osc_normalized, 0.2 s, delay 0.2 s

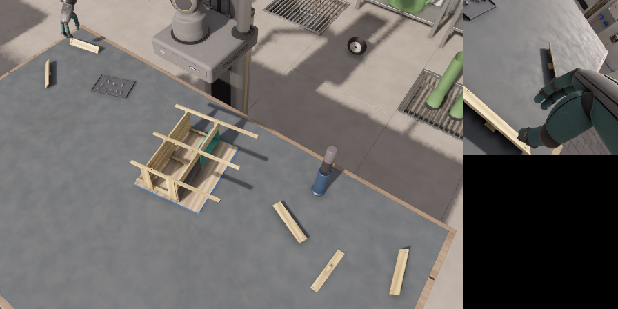R 260 -473 84, -8 -1 -100, 97 22 -8, 38, tips 13 14 105, 18 64 105, 4 65 105. Base. Camera 996 879 1138, -48 -35 -81, -60 80 1

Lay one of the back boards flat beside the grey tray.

[-0.050, 0.067, -0.064, 0.038, -0.186, 0.005, 0.05, 0.000, 0.000, 0.000, 0.000, 0.000, 0.000, 0.000, 0.000, 0.000, 0.000, 0.000, 0.000]
